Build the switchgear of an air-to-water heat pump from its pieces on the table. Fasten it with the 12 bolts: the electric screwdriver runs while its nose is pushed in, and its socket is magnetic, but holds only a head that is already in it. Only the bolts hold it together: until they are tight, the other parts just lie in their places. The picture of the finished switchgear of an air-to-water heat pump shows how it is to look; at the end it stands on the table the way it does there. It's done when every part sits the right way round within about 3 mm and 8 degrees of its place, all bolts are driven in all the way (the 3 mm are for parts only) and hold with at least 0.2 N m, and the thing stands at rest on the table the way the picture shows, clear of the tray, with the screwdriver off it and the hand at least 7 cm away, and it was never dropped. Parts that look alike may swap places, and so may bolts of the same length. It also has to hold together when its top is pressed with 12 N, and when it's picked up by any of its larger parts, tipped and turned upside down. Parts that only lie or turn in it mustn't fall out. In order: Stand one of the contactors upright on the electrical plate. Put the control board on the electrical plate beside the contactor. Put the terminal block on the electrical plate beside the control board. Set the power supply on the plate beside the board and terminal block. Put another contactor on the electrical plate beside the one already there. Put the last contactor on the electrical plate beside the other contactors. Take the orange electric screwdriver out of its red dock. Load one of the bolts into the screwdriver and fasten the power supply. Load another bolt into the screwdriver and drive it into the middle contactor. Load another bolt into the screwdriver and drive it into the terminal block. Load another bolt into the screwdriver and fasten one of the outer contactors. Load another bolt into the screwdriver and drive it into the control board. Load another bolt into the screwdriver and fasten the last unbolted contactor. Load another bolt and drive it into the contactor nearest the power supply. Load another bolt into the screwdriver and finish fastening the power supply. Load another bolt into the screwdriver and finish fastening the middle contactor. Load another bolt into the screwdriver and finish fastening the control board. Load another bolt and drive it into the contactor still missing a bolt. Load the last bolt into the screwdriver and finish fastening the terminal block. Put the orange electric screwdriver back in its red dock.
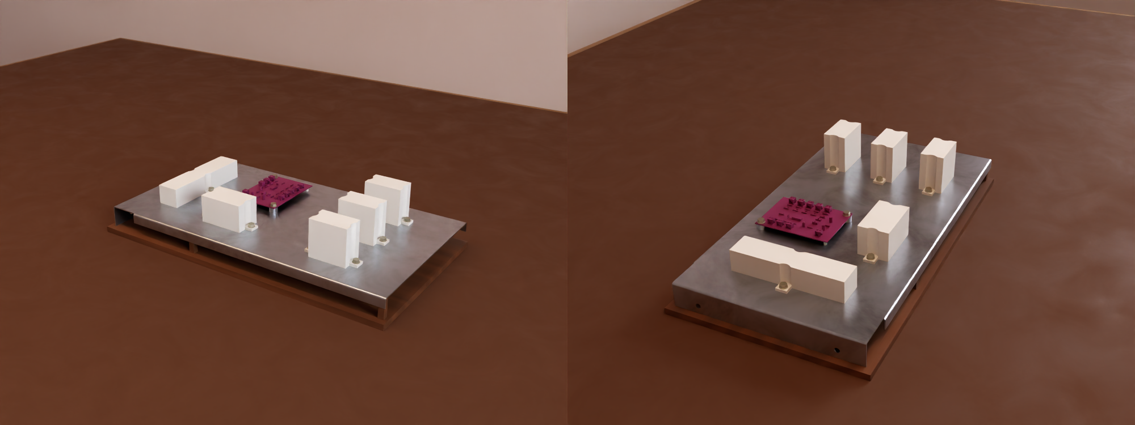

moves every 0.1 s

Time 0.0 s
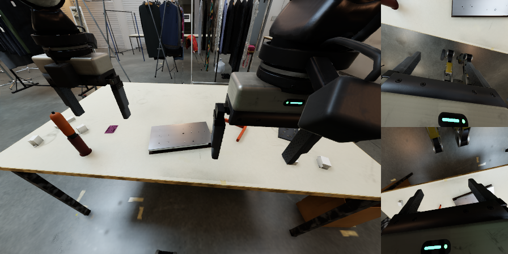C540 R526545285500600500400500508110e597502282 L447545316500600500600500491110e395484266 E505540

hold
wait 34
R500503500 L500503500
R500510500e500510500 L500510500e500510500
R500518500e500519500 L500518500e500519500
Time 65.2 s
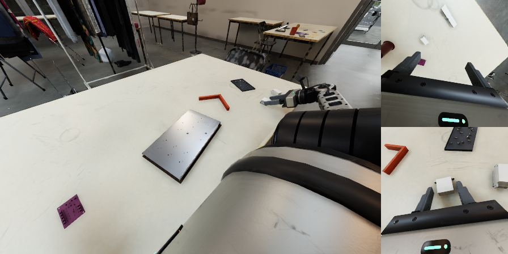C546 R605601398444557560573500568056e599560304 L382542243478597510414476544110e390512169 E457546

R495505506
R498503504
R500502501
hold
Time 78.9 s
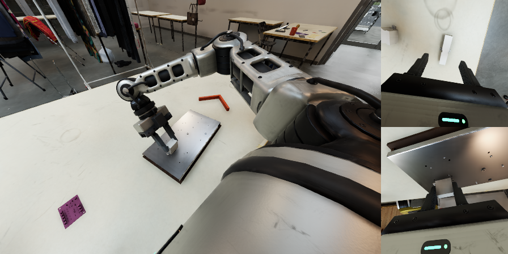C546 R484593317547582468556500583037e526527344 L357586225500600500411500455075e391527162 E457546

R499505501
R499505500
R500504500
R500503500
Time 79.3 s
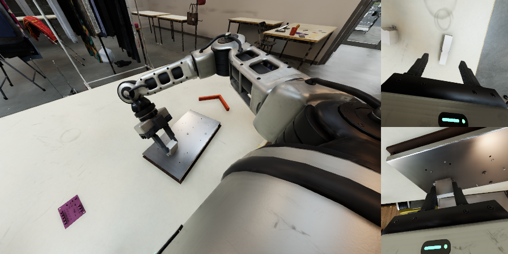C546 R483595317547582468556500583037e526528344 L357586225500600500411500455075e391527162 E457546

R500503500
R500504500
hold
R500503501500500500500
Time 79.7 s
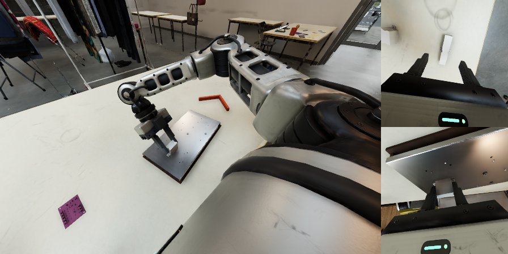C546 R483595317548582468556500583037e525529344 L357586225500600500411500455075e391527162 E457546

hold
R500502500
hold
R500501500
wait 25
R500501500500500500515
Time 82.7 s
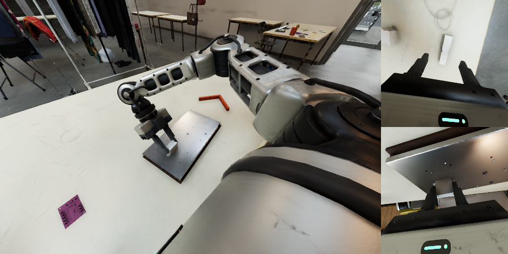C546 R483595317548582468556500583037e525529344 L357586225500600500411500455075e391527162 E457546

R500501500500500500514
hold
hold
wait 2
R500499500
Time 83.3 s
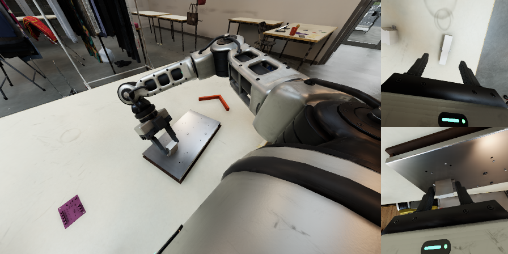C546 R483595317548582468556500583051e525529344 L357586225500600500411500455075e391527162 E457546

R500496500
R500492501
R499486501
R498480502
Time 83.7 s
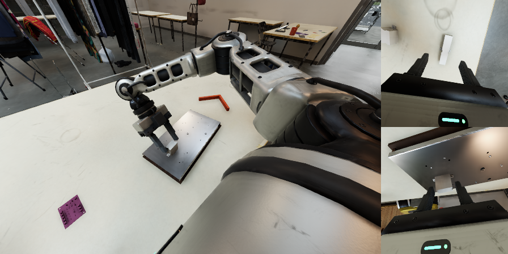C546 R483591317548582468556500583051e526527344 L357586225500600500411500455075e391527161 E457546

R496475503
R496475503
R497483502
R498490501
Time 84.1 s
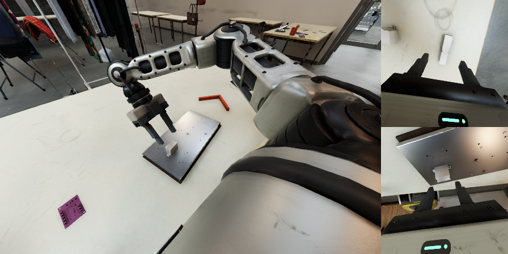C546 R482582318548582468556500583051e526523344 L357586225500600500411500455075e391527162 E457546

hold
hold
hold
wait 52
R498500499501500501524
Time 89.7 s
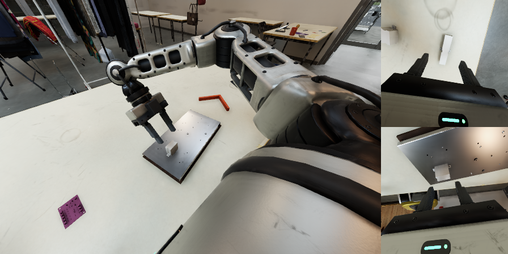C546 R482581318548582468556500583051e526523344 L357586225500600500411500455075e391527162 E457546

R492499494502500502500
R484499488503501503500
R474499480504501505500
R466499474506502507500e474492492
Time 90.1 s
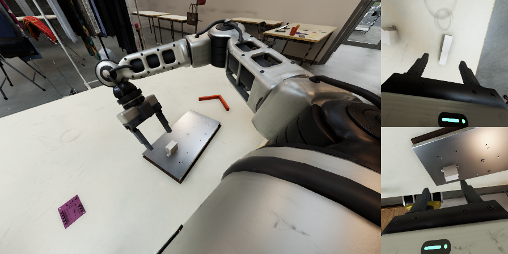C546 R475581313543585471556499583075e521522343 L357586225500600500411500455075e391527161 E457546

R460499470507502509500
R459498469507502509500
R459497469507502509500
R459496468507502510500
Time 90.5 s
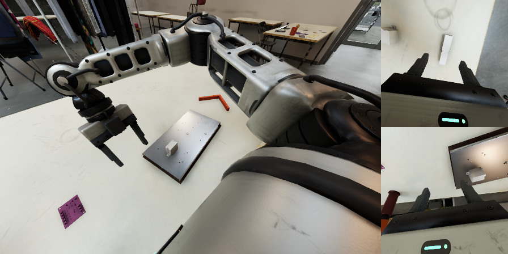C546 R457580300531593480559498581075e506518337 L357586225500600500411500455075e391527162 E457546

R459496468506502510500
R460497468506502509500
R459498469507503509500
R458497470507503510500e470490471
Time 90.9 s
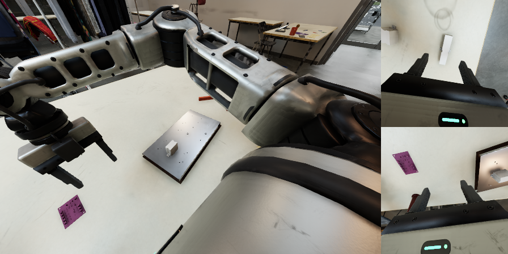C546 R439579286518598489562498578075e492516327 L357586225500600500411499455075e391527162 E457546

R459496470506502510500
R462498471506502510500
R468503474505502508500
R475510479504501506500
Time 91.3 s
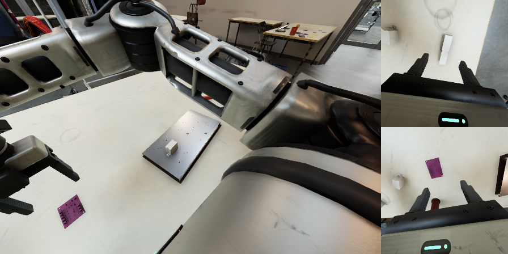C546 R423578273504600497565499576075e480513314 L357585225500600500411500455075e391526162 E457546

R485518488502501504500
R493522495
R498517499501500501500
R500510500
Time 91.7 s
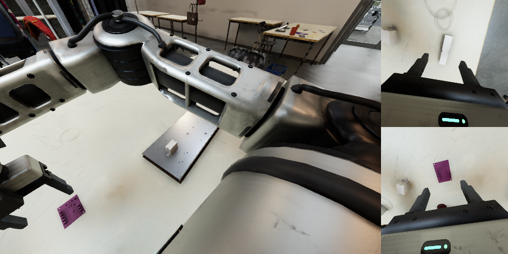C546 R418585269501600500565500576075e477516309 L357585225500600500411500455075e391526161 E457546

R501504500500500501500
hold
hold
hold
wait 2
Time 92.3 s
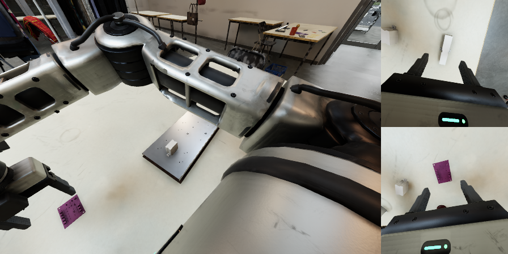C546 R419586269500600500565500576075e477517310 L357585225500600500411500455075e391526161 E457546

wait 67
R499502500500500500485
R499505501
R498510501
R497516500
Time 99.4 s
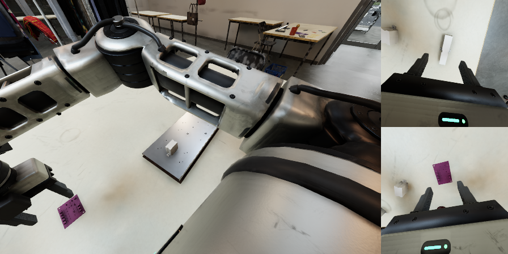C546 R418589270500600500565500576060e476518310 L357585225500600500411500455075e391526161 E457546

R497521500
R498522501
R500521501
R500520500
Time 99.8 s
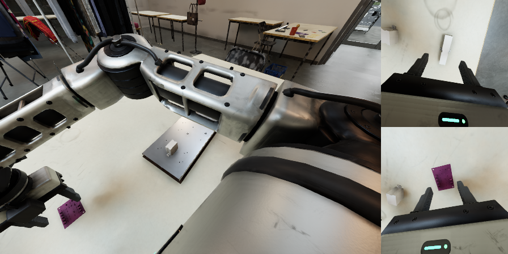C546 R417598270500600500565500576060e475523309 L357585225500600500411500455075e391526161 E457546

R500518499
R500514500
R500510500
R500506500
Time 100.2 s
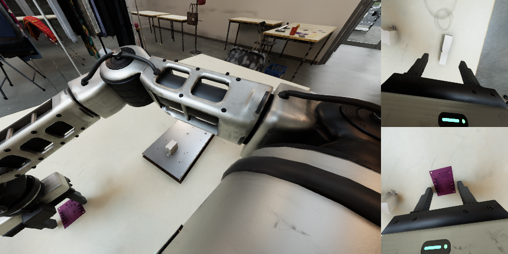C546 R417604270500600500565500576060e474527308 L357585225500600500411500455075e391526161 E457546

hold
R500501500
R500501500500500500460
R500500500500500500460
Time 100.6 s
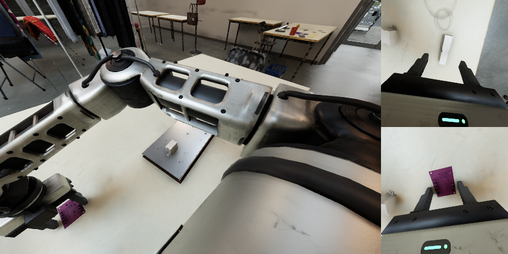C546 R417605270500600500565500576048e474527308 L357585225500600500411500455075e391526161 E457546

R500500500500500500460
R500500500500500500490
R500500500500500500490
R500500500500500500490
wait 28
R500497500
R500493500
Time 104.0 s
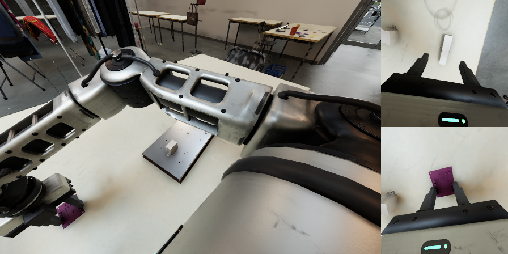C546 R417604270500600500565500576041e474527308 L357585225500600500411500455075e391526161 E457546

R501486501
R502478501
R506472504
R514469510
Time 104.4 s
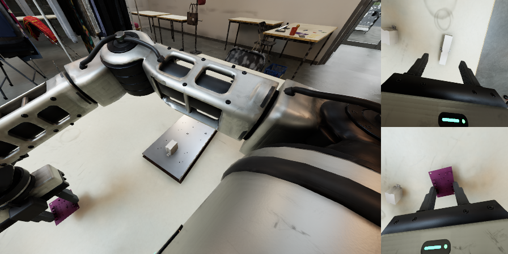C546 R420594271500600500565500576041e476522310 L357585225500600500411500455075e391526162 E457546

R521468516500499500500
R527468520
R530469522500499499500
R531470523500498499500
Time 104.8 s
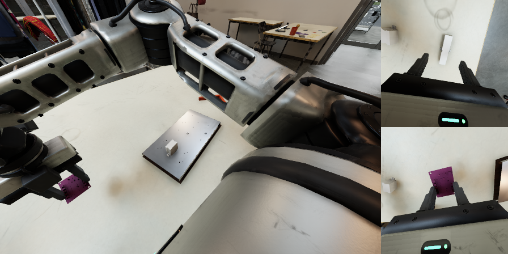C546 R431580280499600500564500577041e487512321 L357585225500600500411500455075e391526161 E457546

R532474524
R534480525500499499500
R537487527500499499500
R540494529500498499500e543493522
